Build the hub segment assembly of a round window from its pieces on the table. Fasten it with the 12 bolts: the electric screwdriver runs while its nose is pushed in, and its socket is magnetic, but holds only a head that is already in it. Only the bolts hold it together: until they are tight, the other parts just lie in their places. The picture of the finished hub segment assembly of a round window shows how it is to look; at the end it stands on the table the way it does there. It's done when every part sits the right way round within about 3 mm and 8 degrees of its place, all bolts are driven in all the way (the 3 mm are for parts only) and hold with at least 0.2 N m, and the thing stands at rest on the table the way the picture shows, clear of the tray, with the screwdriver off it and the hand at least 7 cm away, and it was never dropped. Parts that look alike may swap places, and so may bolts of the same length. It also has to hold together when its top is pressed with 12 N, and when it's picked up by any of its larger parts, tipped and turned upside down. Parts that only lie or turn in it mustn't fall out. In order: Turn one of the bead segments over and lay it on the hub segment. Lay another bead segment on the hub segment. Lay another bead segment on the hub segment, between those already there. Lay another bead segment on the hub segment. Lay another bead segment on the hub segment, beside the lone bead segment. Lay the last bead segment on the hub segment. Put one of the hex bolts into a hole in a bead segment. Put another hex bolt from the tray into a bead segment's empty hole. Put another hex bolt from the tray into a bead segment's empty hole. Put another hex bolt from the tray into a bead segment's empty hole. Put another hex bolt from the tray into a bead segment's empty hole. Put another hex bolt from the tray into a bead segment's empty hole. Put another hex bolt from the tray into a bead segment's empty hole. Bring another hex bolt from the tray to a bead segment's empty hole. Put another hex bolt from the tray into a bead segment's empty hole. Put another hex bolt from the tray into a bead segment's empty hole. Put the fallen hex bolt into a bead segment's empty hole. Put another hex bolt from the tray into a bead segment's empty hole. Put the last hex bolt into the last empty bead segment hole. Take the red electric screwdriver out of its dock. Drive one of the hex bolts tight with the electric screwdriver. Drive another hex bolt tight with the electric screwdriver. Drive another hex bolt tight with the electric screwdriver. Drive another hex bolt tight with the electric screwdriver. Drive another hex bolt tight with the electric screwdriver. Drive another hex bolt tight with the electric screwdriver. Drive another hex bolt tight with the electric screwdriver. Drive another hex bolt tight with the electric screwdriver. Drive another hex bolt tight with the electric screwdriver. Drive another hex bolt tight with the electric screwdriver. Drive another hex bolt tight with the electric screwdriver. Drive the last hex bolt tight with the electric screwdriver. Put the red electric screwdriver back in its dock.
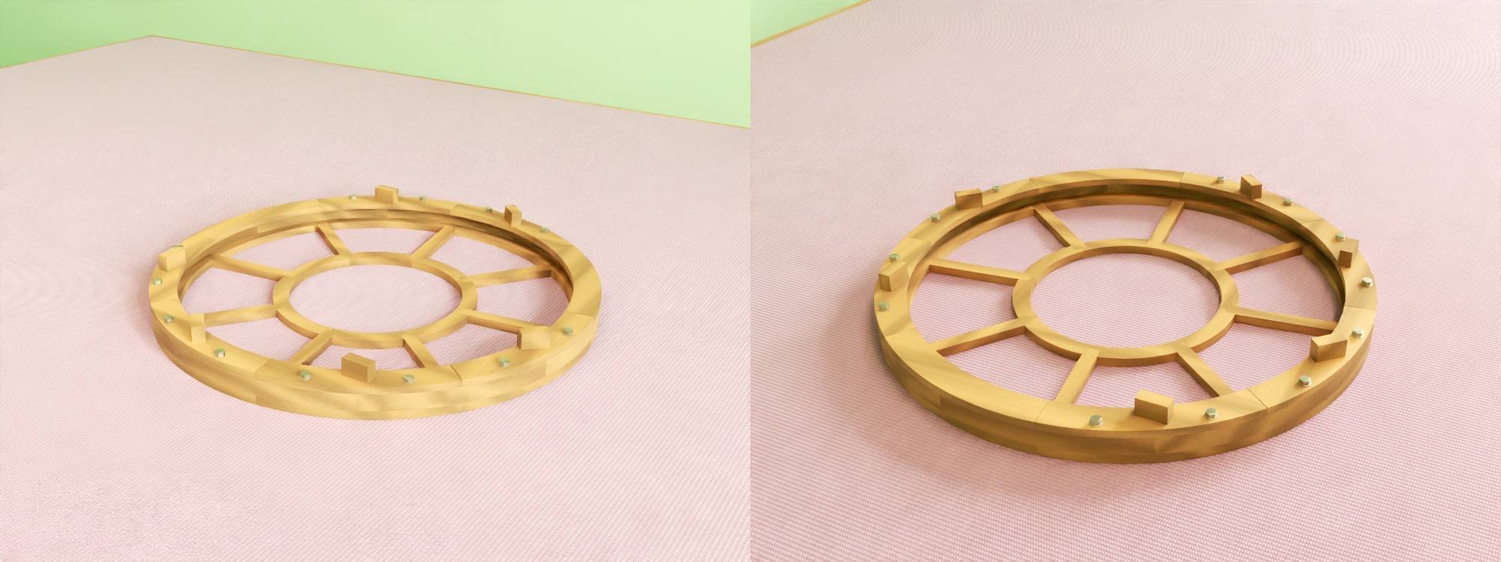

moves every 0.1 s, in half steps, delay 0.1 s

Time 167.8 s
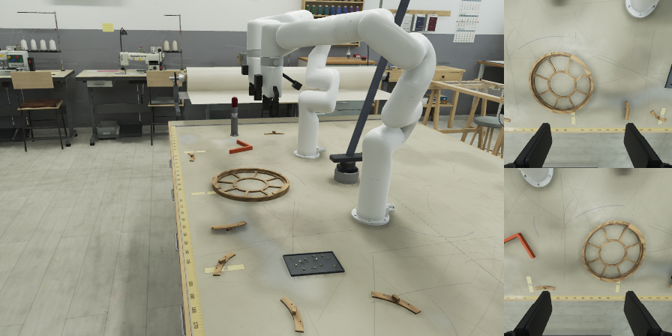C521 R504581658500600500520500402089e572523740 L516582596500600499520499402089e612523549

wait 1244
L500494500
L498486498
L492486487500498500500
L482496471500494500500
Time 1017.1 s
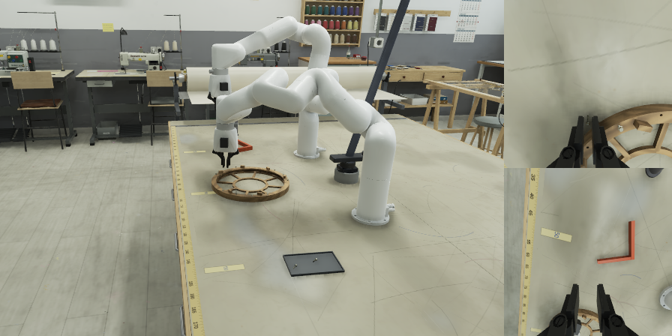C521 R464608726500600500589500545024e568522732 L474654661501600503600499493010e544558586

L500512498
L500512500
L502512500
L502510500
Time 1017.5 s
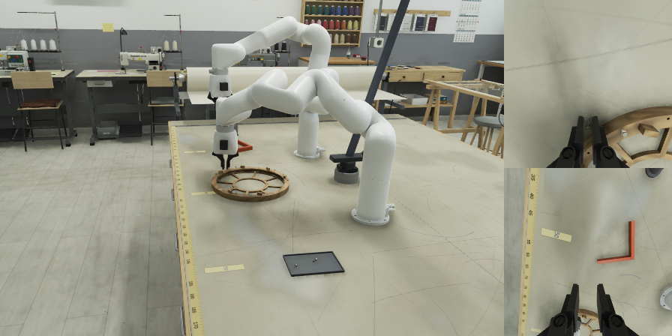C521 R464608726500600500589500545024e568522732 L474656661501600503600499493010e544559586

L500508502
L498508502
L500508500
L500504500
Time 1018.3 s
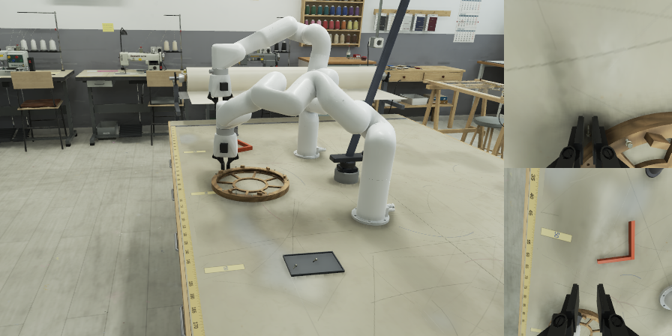C521 R464608726500600500589500545024e568522732 L474659661501600504600499493010e543560587

L500504498
L500500500
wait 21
L500502500500500500490
hold
hold
hold
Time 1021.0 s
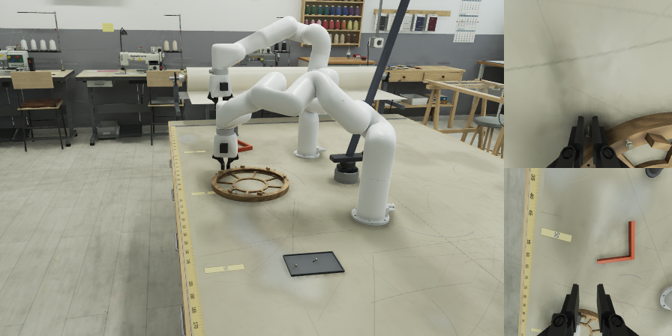C521 R464608726500600500589500545024e568522732 L474659661501600503600499493008e543561587

hold
hold
hold
hold
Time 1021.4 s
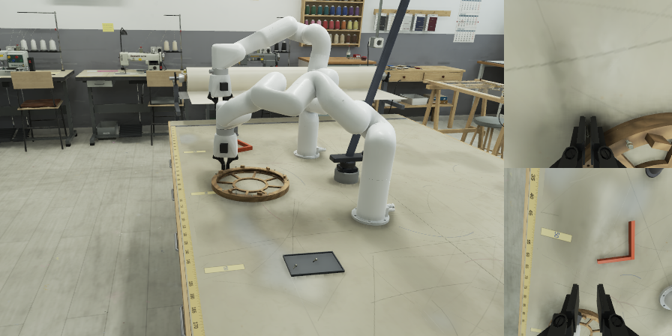C521 R464608726500600500589500545024e568522732 L474659661501600503600499493006e543561587

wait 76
L500498500
L498494502500502500500
L495490507500506500500
L494486513500512500500
L498490516500520500500
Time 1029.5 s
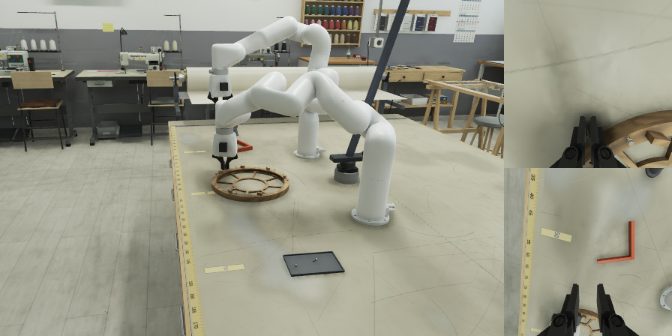C521 R464608726500600500589500545024e568522732 L473658662501600503599499490006e543561587

L498492518500526500500
L499494520500528500500
L503492525500530500500
L506496529500532500500
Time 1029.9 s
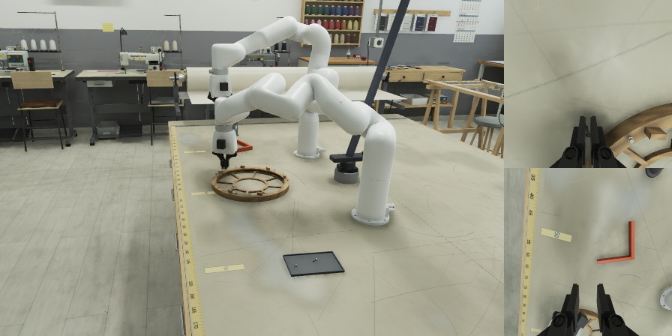C521 R464608726500600500589500545024e568522732 L473656666502600503596499471006e542563589

L508496531500534502500
L510498534500534502500
L515500536500536500500
L517500537500536500500
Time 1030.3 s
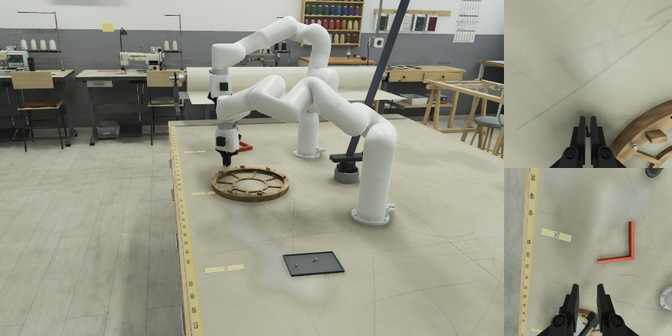C521 R464608726500600500589500545024e568522732 L475656673502600503585500448006e542567592

L520502535500534500500
L522502535500532500500
L520504531500528500500
L519504527500526500500
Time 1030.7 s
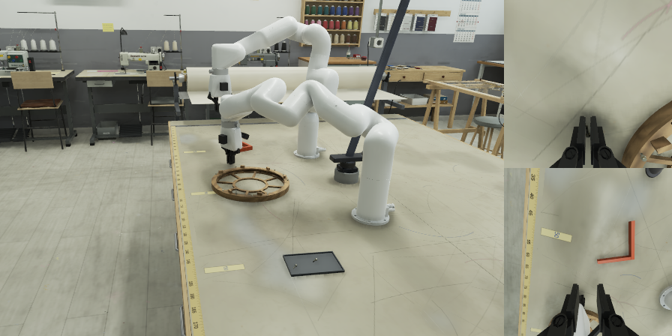C521 R464608726500600500589500545024e568522732 L480656680503600502570499428006e543571597

L513504522500522500500
L512506518500516500500
L507504511500510500500
L503504504500506500500
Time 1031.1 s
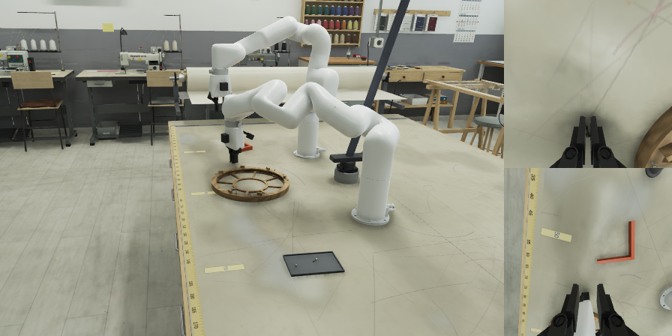C521 R464608726500600500589500545024e568522732 L482657685503600502559500419006e544573600

hold
hold
hold
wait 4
L500504498
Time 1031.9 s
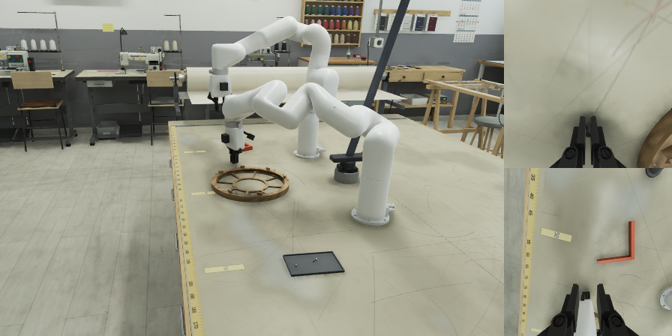C521 R464608726500600500589500545024e568522732 L483657685503600502557500418006e544574600

L500506498
L500508500
L500506500
L502506500
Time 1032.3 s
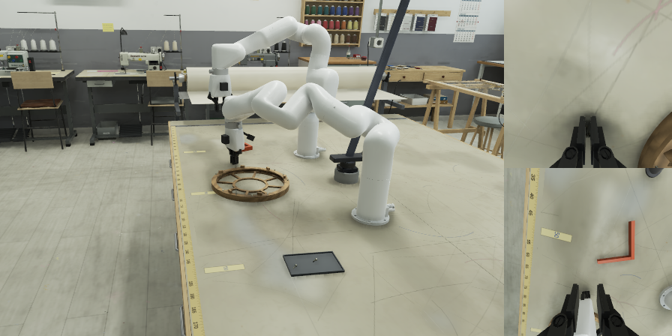C521 R464608726500600500589500545024e568522732 L483659685503600502557500418006e544574600

hold
L500502500
hold
L500504500
hold
L500500500
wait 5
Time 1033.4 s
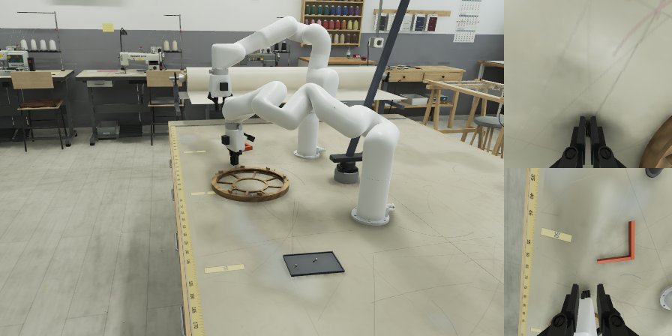C521 R464608726500600500589500545024e568522732 L483659685503600502557500418006e544574600

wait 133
L500500500500500500515
L500500500500500500506
hold
hold
hold
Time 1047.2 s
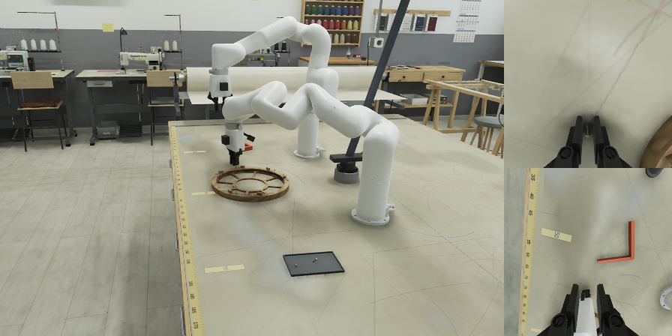C521 R464608726500600500589500545024e568522732 L483659685503600502557500418018e544574600

hold
hold
Le495508495
Le487516488
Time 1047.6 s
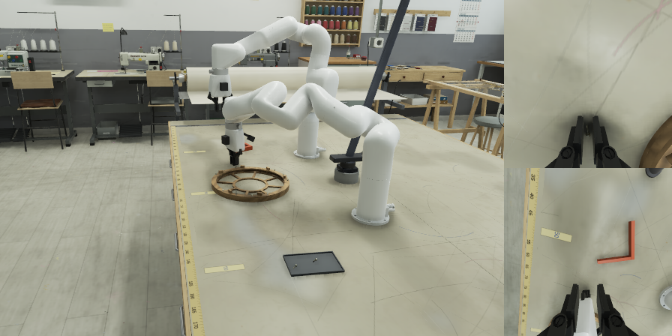C521 R464608726500600500589500545024e568522732 L483659685503600502557500418012e544574600

Le482522483
Le482526481
Le484526486
L500492500
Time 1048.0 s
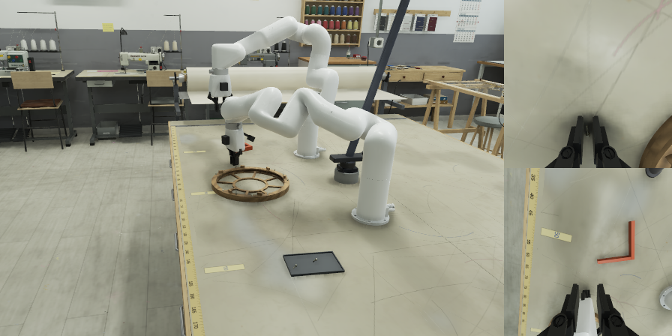C521 R464608726500600500589500545024e568522732 L483659685503600502557500418012e541578597

L500482500
L500464502
L498452498
L494430487
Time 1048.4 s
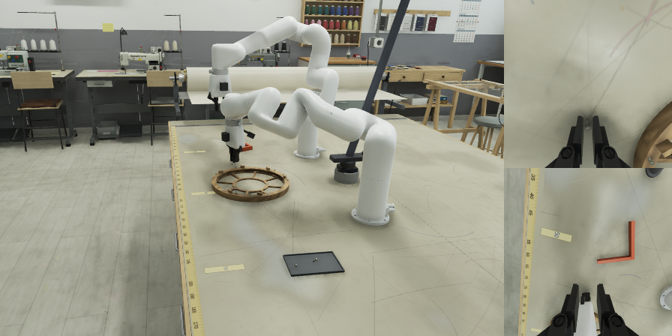C521 R464608726500600500589500545024e568522732 L483654685503600502557500418012e540578595

L492416473500498500500
L489416458500484500500e497454459
L491428450500470498500
L488440442498462498500
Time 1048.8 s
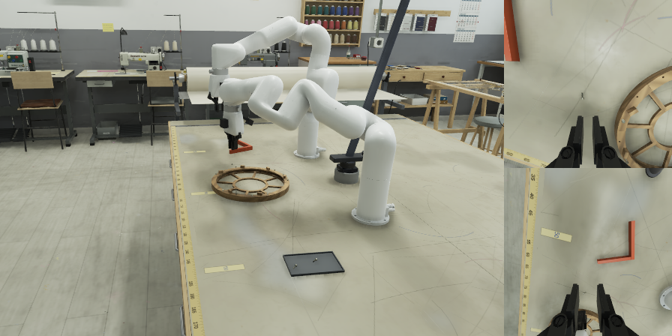C521 R464608726500600500589500545024e568522732 L481637678502600502563500423012e540569590

L486446440500456498500
L488454436500454498500
L483454429500450500500
L485456429500450500500
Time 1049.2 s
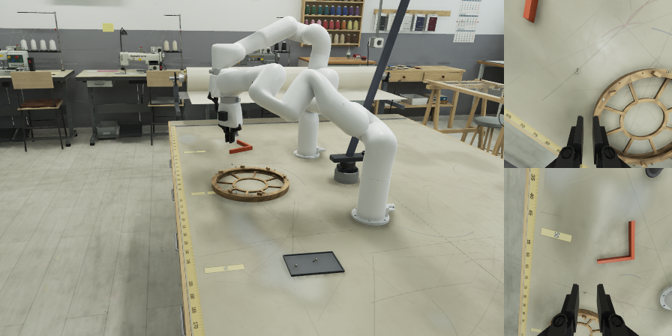C521 R464608726500600500589500545024e568522732 L478626665502600503585500447012e541559579

L489462430500450498500
L488464424500450498500
L492468426498452498500
L496476427498452498500e524468457
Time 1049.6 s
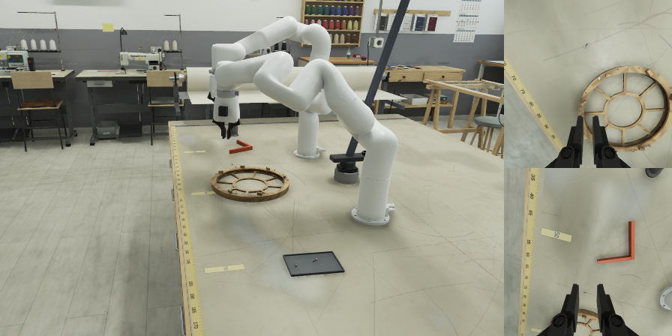C521 R464608726500600500589500545024e568522732 L475618649500600504598500482012e546549568

L494478423500450500500
L493480418502448500500
L498480423504452499500
L499480421504452501500
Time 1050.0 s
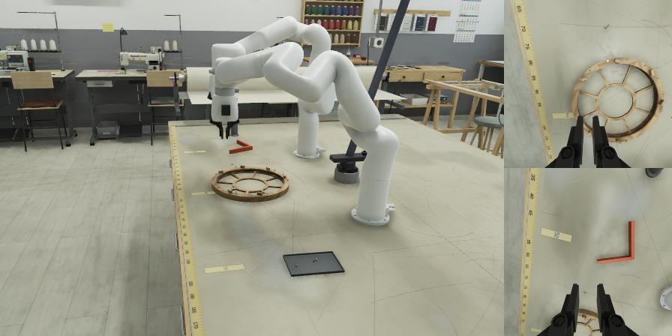C521 R464608726500600500589500545024e568522732 L475612631499600505597500523012e555539557

L497484419506450501500
L502482422508450503500
L505486418508450503500
L507486416507450505500e570464489
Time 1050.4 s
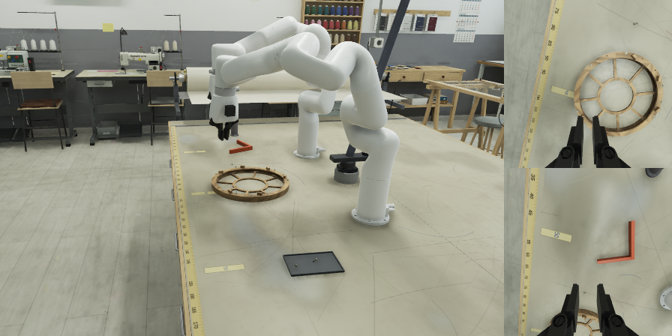C521 R464608726500600500589500545024e568522732 L475609616495600508585500553012e564533553

L509488416507450505500
L507488418505450505500
L508490422505454505500
L513494421505454507500
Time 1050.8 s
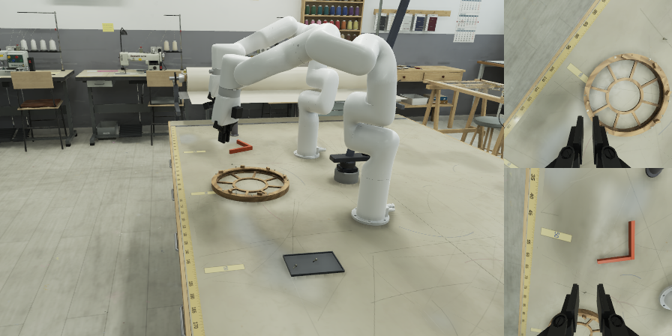C521 R464608726500600500589500545024e568522732 L476606599488599510560500580012e580525554

L513492415505452509500
L517496418505452511500
L517498418503454510500
L519498418503454510500
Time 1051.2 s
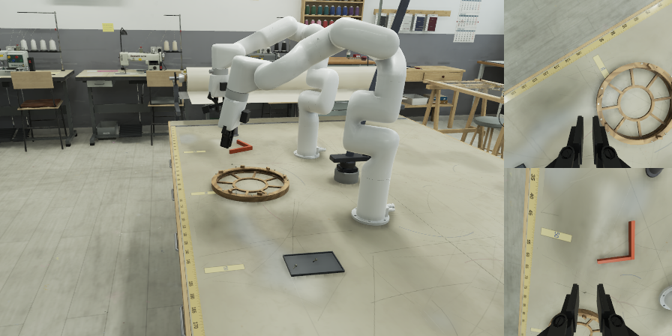C521 R464608726500600499589500545024e568522732 L480606581478597507528500596012e595522571

L521496418500454512500
L525498417500454512500
L525500423500456512500e530516548
L527504417498454512500
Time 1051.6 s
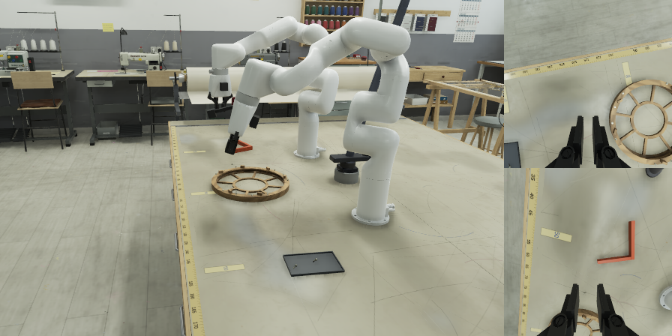C521 R464608726500600499589500545024e568522732 L484605563469595499494499600012e604524582

L529506421496456512500
L531506421494458513500
L533506422494458513500
L535508422494458513500
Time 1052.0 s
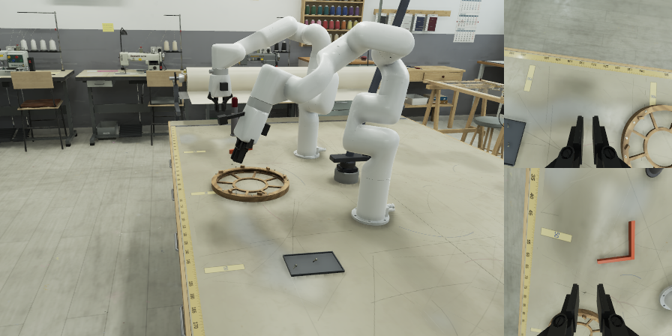C521 R464608726500600500589500545024e568522732 L491606546462591485463500593012e609528591

L539510417492458513500e502522543
L539512420490462513500
L540516425488464513500
L545520423488464511500
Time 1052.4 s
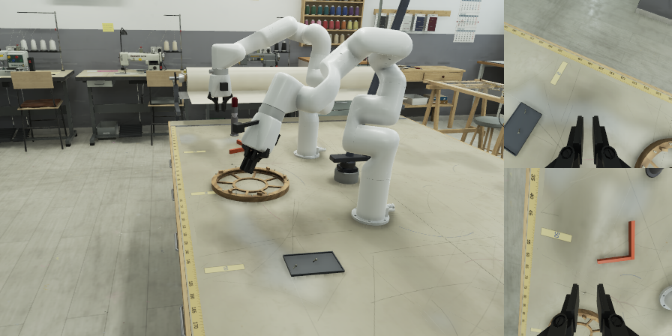C521 R464608726500600500589500545024e568522732 L499608529461587469437499578012e610532599

L547520422486466512500
L549524422484478512500
L553532424484490512500
L557540425484498514500
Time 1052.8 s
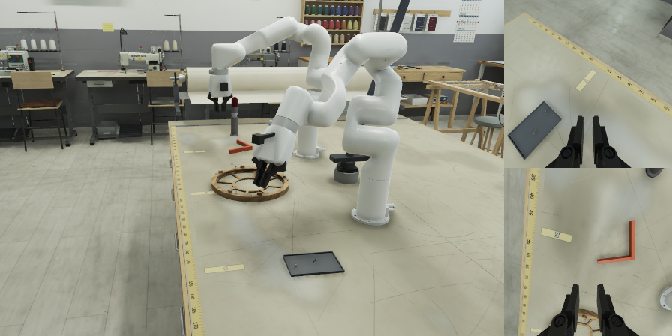C521 R464608726500600500589500545024e568522732 L509613512461579453423500563012e607534603

L556544427484500514500
L558552431482500512500
L552558440482500512500
L552570446484500512500
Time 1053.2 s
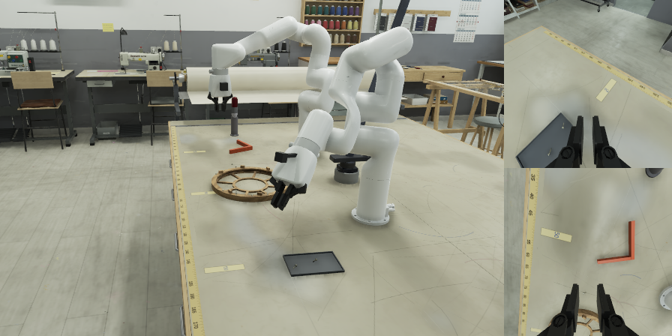C521 R464608726500600500589500545024e568522732 L521622497455569444422500563012e602525584

L545574454484502512500
L535578462486502512500e427558246
L531588468488500511500
L519580480
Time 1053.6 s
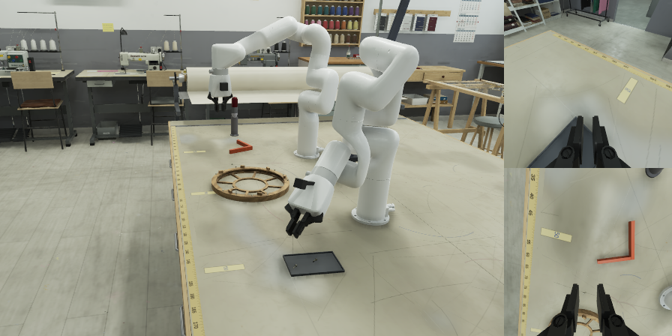C521 R464608726500600500589500545024e568522732 L530638488449560438422500563012e588526539

L513574490
L501546496
L500530498
L498514498
